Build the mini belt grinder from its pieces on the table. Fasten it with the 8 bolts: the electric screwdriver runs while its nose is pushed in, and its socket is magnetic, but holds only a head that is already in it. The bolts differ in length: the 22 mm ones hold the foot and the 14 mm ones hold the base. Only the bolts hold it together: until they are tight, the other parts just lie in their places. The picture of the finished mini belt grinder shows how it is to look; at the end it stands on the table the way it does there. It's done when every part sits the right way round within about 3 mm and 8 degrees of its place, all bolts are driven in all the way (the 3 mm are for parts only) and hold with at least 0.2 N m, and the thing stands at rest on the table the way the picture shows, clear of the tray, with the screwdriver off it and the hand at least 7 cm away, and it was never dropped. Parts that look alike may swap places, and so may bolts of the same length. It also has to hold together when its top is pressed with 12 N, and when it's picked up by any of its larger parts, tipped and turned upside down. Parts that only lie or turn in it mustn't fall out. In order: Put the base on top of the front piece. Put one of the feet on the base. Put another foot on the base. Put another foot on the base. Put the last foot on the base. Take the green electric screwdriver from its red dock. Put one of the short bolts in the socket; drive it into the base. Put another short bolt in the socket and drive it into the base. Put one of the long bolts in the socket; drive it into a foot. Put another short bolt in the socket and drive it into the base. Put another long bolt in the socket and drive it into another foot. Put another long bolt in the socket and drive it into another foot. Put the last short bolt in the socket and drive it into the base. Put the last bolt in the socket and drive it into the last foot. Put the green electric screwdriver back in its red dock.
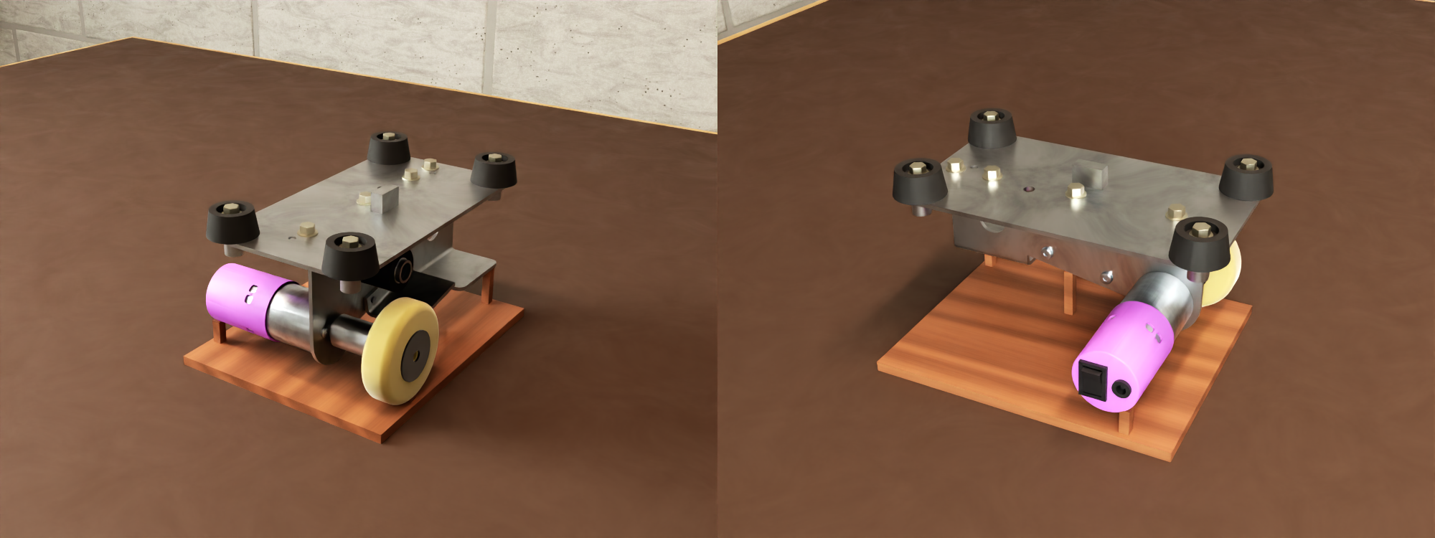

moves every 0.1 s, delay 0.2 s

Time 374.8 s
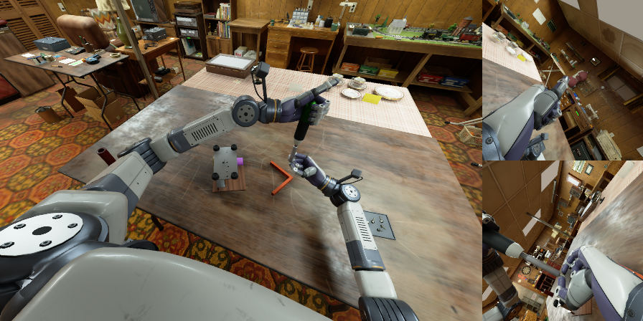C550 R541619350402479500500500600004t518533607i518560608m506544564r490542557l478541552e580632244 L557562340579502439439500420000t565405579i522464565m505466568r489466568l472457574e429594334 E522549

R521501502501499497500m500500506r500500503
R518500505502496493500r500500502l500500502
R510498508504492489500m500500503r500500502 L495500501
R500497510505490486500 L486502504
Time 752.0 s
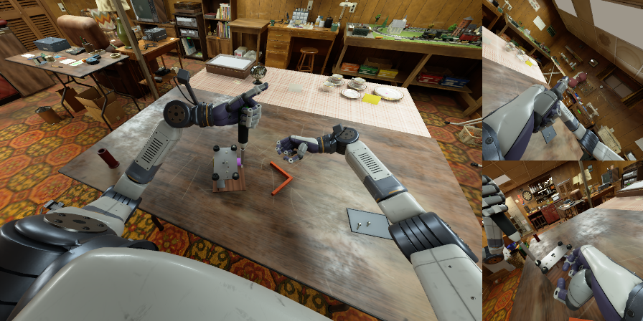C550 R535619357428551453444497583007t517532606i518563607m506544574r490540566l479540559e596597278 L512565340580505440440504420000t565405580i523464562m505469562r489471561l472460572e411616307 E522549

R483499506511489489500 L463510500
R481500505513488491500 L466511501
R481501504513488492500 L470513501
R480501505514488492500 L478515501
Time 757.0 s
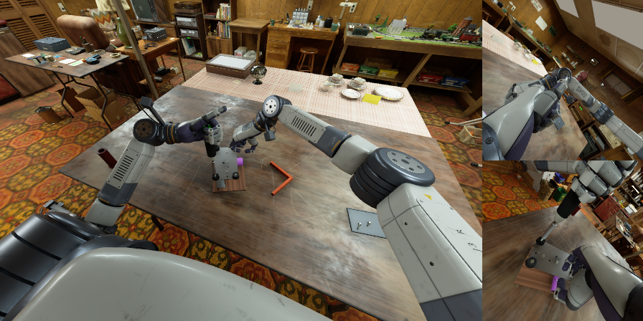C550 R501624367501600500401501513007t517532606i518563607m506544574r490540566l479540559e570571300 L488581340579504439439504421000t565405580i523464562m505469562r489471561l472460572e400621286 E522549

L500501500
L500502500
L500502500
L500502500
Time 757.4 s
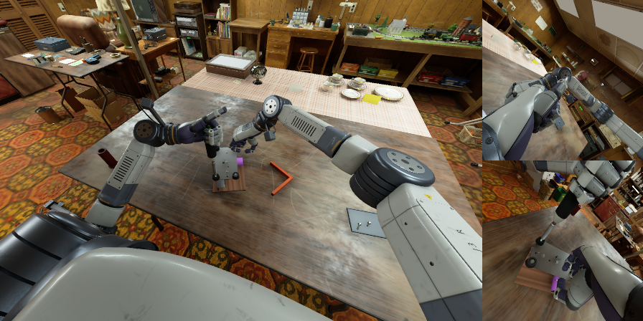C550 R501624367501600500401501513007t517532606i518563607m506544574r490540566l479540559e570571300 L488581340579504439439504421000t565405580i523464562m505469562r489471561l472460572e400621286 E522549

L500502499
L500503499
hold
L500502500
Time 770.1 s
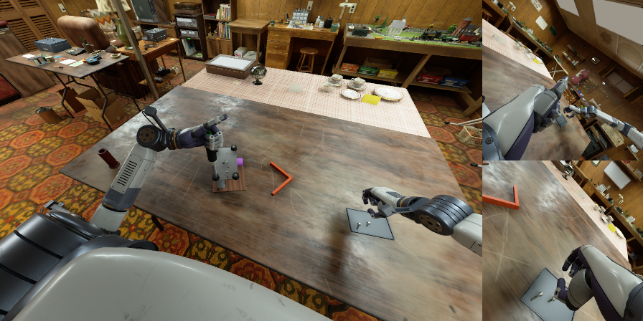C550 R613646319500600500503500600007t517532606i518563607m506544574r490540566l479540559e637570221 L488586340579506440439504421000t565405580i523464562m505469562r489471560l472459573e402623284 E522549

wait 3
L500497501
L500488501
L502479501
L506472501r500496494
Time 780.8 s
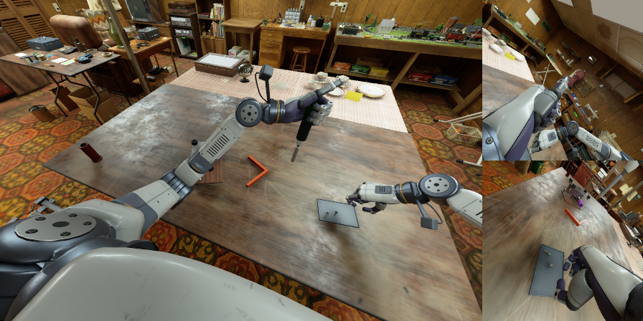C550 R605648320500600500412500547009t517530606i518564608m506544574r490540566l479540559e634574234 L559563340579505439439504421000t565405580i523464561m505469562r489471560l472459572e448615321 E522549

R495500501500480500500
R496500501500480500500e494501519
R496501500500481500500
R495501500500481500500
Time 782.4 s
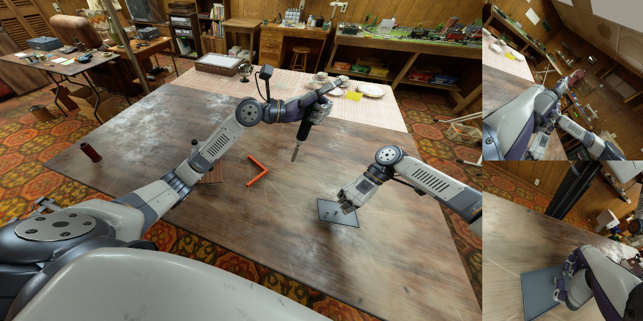C550 R597650320500600501421500439009t517530606i518564608m506544574r490540566l479540559e622577262 L559563340579505439439504421000t565405580i523464561m505469562r489471560l472459572e448615321 E522549

R495505500499480500500
R495506500500480500500
R495507500500481500500
R494508500500480500500
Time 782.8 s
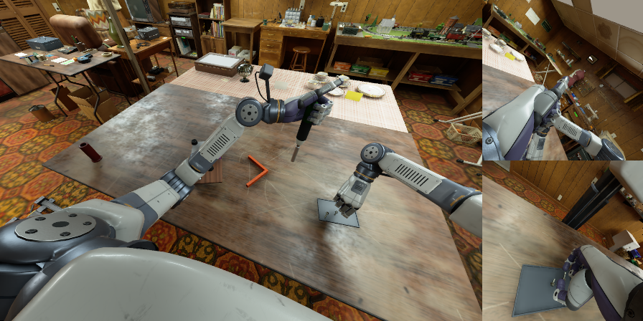C550 R595652320500600500441500419009t517530606i518564608m506544574r490540566l479540559e618577268 L559563340579505439439504421000t565405580i523464561m505469562r489471559l472459572e448615321 E522549

R495508500500480500500
R495509500500480499500e490499511
R495508500500481499500
R495507501500481500500
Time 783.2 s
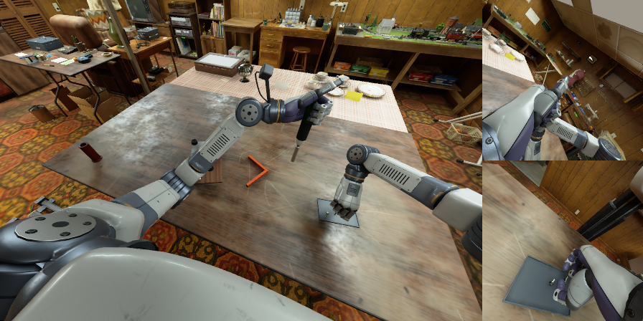C550 R593655320500600500466500406009t517530606i518564608m506544574r490540566l479540559e614579272 L559563340579505439439504421000t565405580i523464561m505469562r489471559l472459572e448615321 E522549

R496507500500483500500
R496507500500484500500
R497506500500487500500
R497504500500489500500
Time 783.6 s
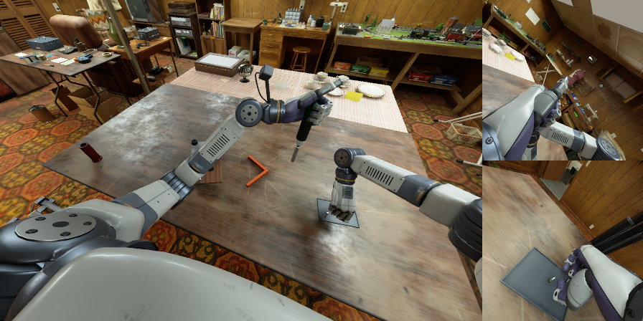C550 R592659321500600500491500400009t517530606i518564608m506544574r490540566l479540559e611579276 L559563340579505439439504421000t565405580i523464561m505469562r489471559l472459572e448615321 E522549

R498503500500492500500
R498502500500494500500
R499502500500496500500
hold
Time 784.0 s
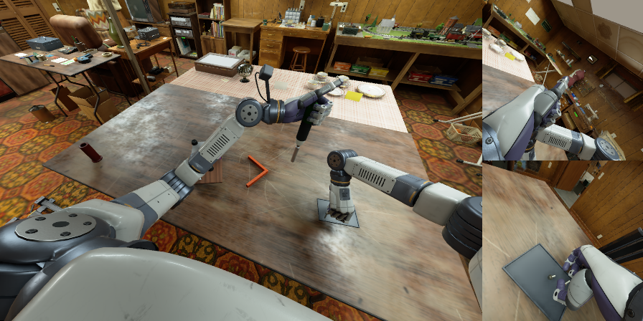C550 R591660321500600500506500400009t517530606i518564608m506544574r490540566l479540559e609579277 L559563340579505439439504421000t565405580i523464561m505469562r489471559l472459572e448615321 E522549

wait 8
R501501499
R502504499500501500500
R502505499
R502505500500501500500
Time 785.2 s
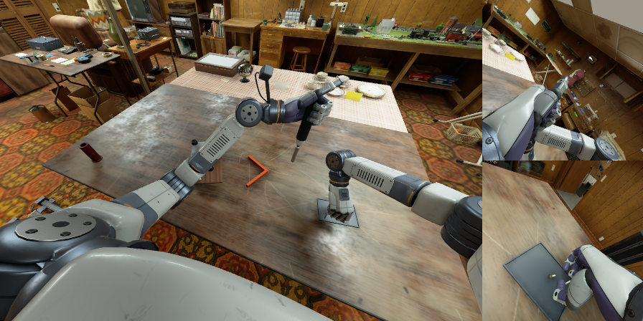C550 R591661321500600500509500400009t517530606i518564608m506544574r490540566l479540559e609580277 L559563340579505439439504421000t565405580i523464561m505469562r489471559l472459572e448615321 E522549

R502505500
R503506500
R503506500
R501506500
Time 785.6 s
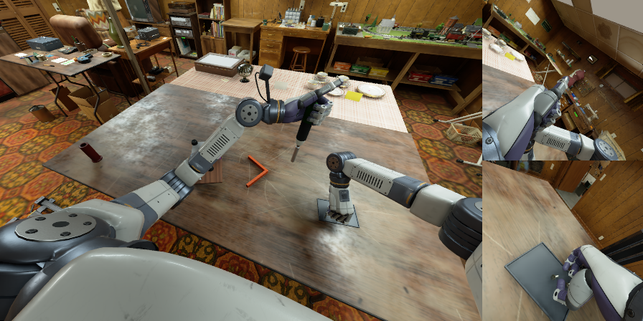C550 R592663321500600500507500400009t517530606i518564608m506544574r490540566l479540559e608581277 L559563340579505439439504421000t565405580i523464561m505469562r489471559l472459572e448615321 E522549

R500505500
R500504500
R501503500
R500503499
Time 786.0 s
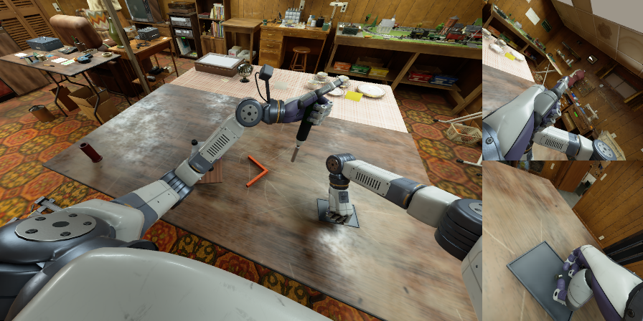C550 R592666321500600500507500400009t517530606i518564608m506544574r490540566l479540559e607582277 L559563340579505439439504421000t565405580i523464561m505469562r489471559l472459572e448615321 E522549

R500503499
hold
R500502500
R499502500
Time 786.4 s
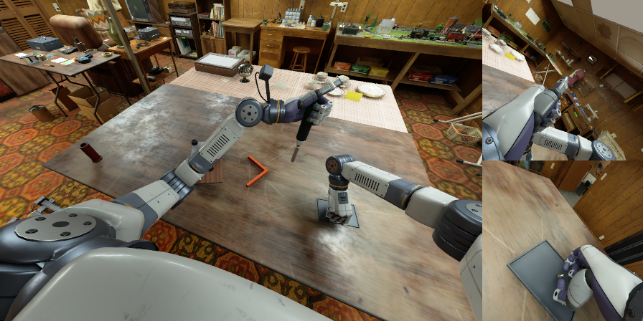C550 R592667321500600500507500400009t517530606i518564608m506544574r490540566l479540559e607583277 L559563340579505439439504421000t565405580i523464561m505469562r489471559l472459572e448615321 E522549

R499503500
R500500500
Ri500500501
hold
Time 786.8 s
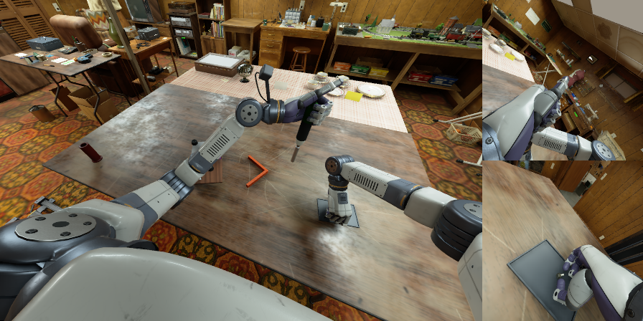C550 R592667321500600500507500400009t517530606i518564607m506544574r490540566l479540559e607583278 L559563340579505439439504421000t565405580i523464561m505469562r489471559l472459572e448615321 E522549

hold
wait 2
R500501500
R500503500500501499500
R500504500t500501500i500499500
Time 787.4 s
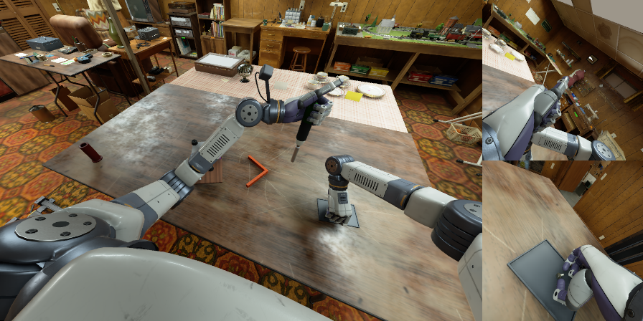C550 R592667321500600500507500400009t517530606i518564608m506544574r490540566l479540559e607583277 L559563340579505439439504421000t565405580i523464561m505469562r489471559l472459572e448615321 E522549

Rt500503499i500496499m500500499r500500499
Rt501506498i501494498m500500497r500500497l500500497
Rt500506497i501494497
Rt500505498i501494498m500500497r500500497
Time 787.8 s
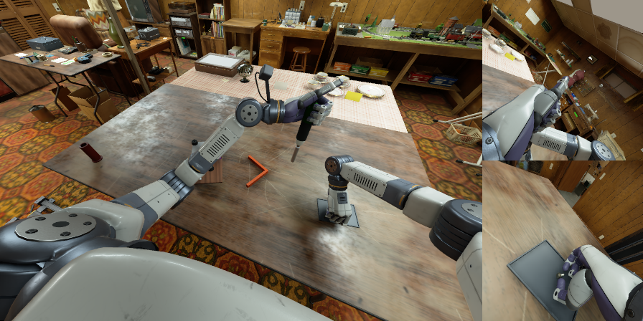C550 R593667321501600500506500400007t517531606i518563608m506544574r490540565l479540559e606584278 L559563340579505439439505421000t565405580i523464561m505469562r489471559l472459572e448615321 E522549

Rt500503499m500500497r500500497l501500498
Ri500498500m500500497l501501498
Rt500502500i500498500m500500497r500500497l500501498
Ri500499501m500500497r500500497l500500498
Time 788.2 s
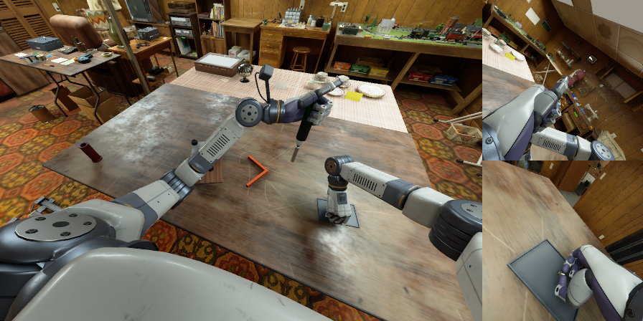C550 R592668321501600500506500400000t518537604i519557605m506544569r490540561l479540556e606584278 L559563340579505439439504421000t565405580i523464561m505469562r489471559l472459572e448615321 E522549

Rt500502500i500498501m500500497l500500498
Rt500503499i500497500m500500497r500501498l500500498
Rt500503500m500500497
Rm500501498r499501499l500501499
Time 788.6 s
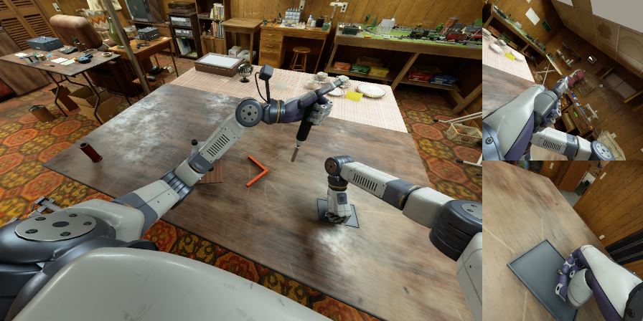C550 R592668321501600500506500400000t518539604i519555605m506544566r491540558l479540553e606584278 L559563340579505439439504421000t565405580i523464561m505469562r489471559l472459572e448615321 E522549

Rt501504499i501497500r499501499l500501499
Rm500501499
R500500501i501496499r500501499l500501499
R500499501t500504498r500501499
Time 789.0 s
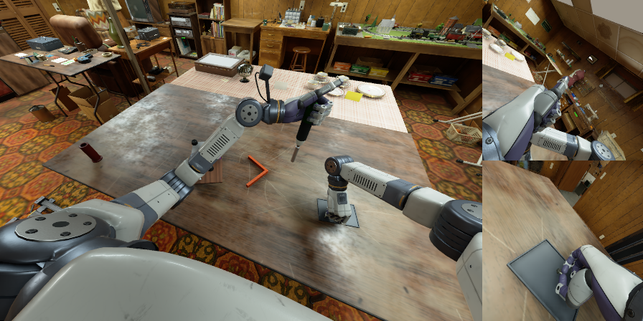C550 R592668321501600500506500400000t518539605i519555606m506544563r490541557l478541552e606584278 L559563340579505439439504421000t565405580i523464561m505469562r489471559l472459572e448615321 E522549

R500497500i500496499
R500493500t500505498r500501499
R500490500i500495498
R500488500
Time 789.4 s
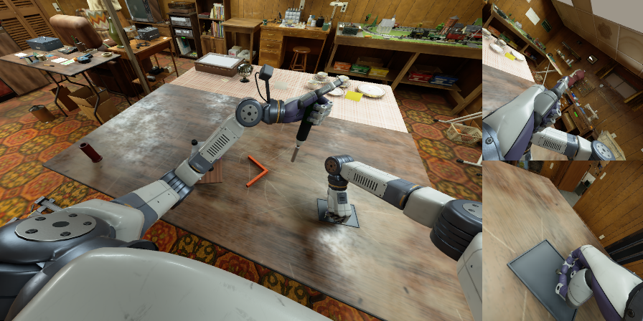C550 R592667321501600500506500400000t518539605i519555607m506545563r490542556l478542551e606583277 L559563340579505439439504421000t565405580i523464561m505469562r489471559l472459572e447615321 E522549

R500490500
hold
hold
hold
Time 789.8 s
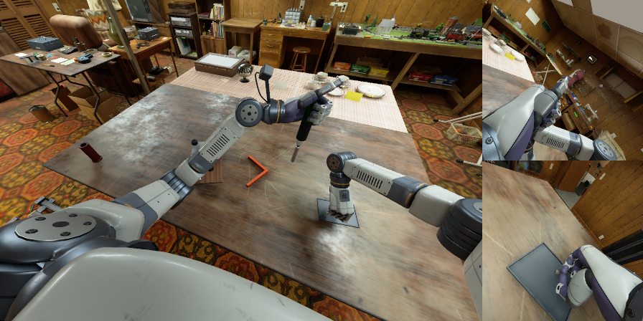C550 R592663321501600500506500400000t518540605i519555607m506545563r490543556l478542551e608581277 L559563340579505439439504421000t565405580i523464561m505469562r489471559l472459572e448615321 E522549

hold
R500499499t501507497i501493496
R499496499t502511494i502490494
R499493500i503489493
R499494500
hold
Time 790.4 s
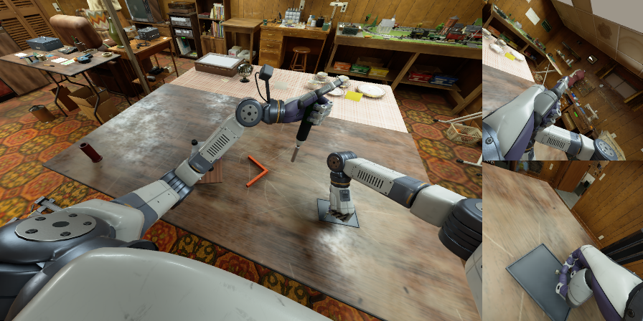C550 R592662321501600500506500400000t518540606i519555607m506545563r490543556l478542551e608581277 L559563340579505439439504421000t565405580i523464561m505469562r489471559l472459572e448615321 E522549

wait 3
R500500500
hold
R500499500500502500500 L497499501
R498498501500505500500 L491499503
R497496502500510499500 L484498506501500501500
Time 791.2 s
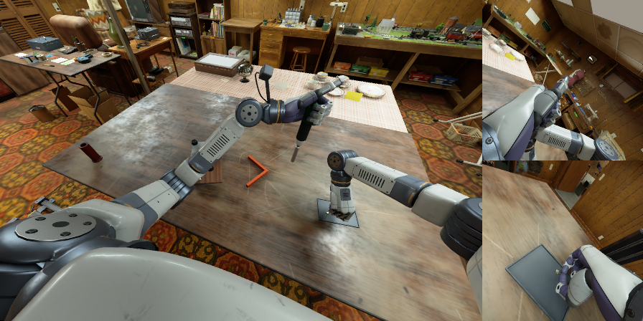C550 R592661321501600500506500400000t518540606i519555607m506545563r490543556l478542551e609580277 L559563340579505439439504421000t565405580i523464561m505469562r489471559l472459572e448615321 E522549

R496494502500514499500 L478496508
R495492502500516499500 L483497506
R494492503499518499500 L497501499
R494492503499519498500e501497500 L509503495500500501500r500496494
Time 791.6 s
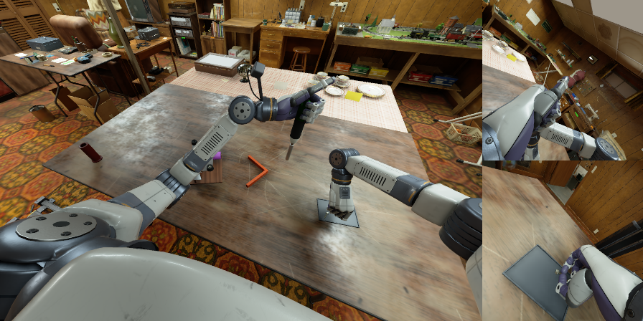C550 R591659322502600500494500400000t518540606i519555607m506545563r490543556l478542551e609581277 L553562342580505440439504421000t565405580i523464561m505469562r489471559l472459572e443615321 E522549

R495492503500520498500 L513503494
R495491504500520498500 L509502497
R494490504499519498500 L504501498
R493490504499519498500
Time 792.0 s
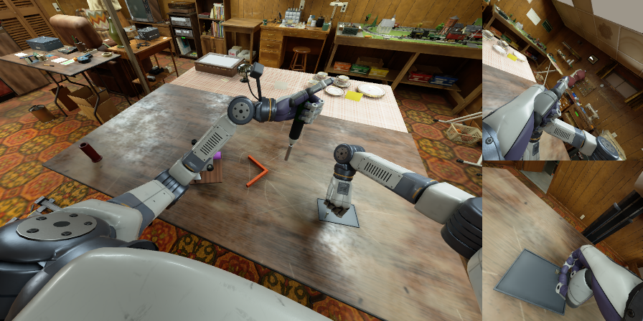C550 R588656323504600499468500405000t518540606i519555607m506545563r490543556l478542551e609580276 L554563342580505440439504421000t565405580i523464561m505469562r489472559l472459572e444615321 E522549

R492491504498519498500
R492492504497519497500
R491493505497519497500t501511494
R492492505497519497500e500497501
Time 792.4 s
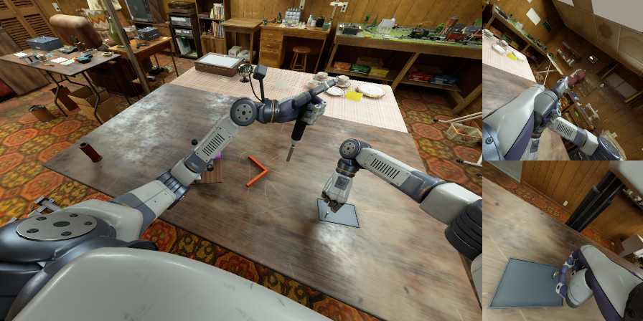C550 R586652324506600495443500418000t518540606i519555607m506545563r490543556l478542551e610580276 L555563341580505440439504421000t565405580i523464561m505469562r489472559l472459572e445615321 E522549

R492492505496519497500
R491491505496519497500
R491492505496519497500
R492492505496519497500
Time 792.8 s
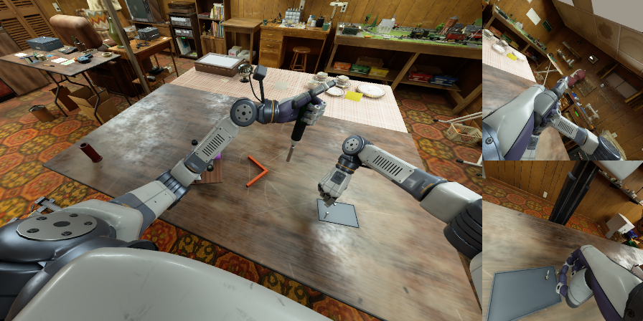C550 R583649326508599488423499436000t518540606i519555607m506545563r490543556l478542551e610579276 L555564341580505440439504421000t565405580i523464561m505469562r489472559l472459572e444615321 E522549

R492492505496519497500i502488492
R491492505495518498500
R491492506494518499500e500497502
R492493506493518499500i501488492
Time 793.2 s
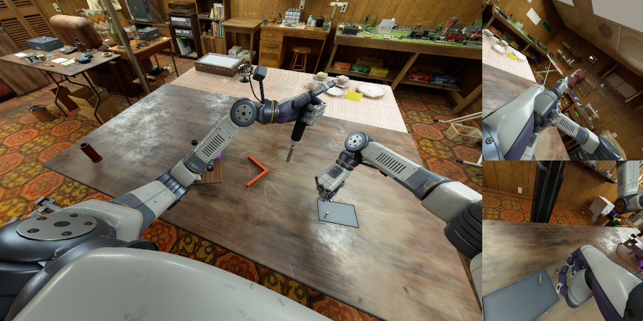C550 R579646328509598480409500459000t518540606i519555607m506545563r490543556l478542551e610579275 L555564341580505440439504421000t565405580i523464561m505469562r489472559l472459572e444615321 E522549

R492492506493518499500
R492492506493518499500
R492492506492518500500
R492493506492518500500
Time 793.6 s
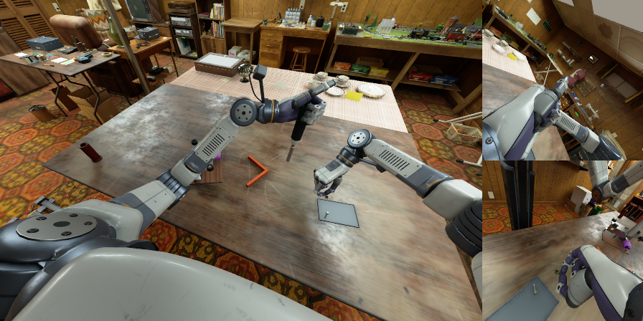C550 R575642330504595469401499484000t517540606i519554608m506545563r490543556l478542551e610578276 L555564341580505440439504421000t565405580i523464561m505469562r489472559l472459572e445615321 E522549

R492493506493518499500
R492493506493518500500t502511494
R492493506492517502500e502498498
R492493506492517503500
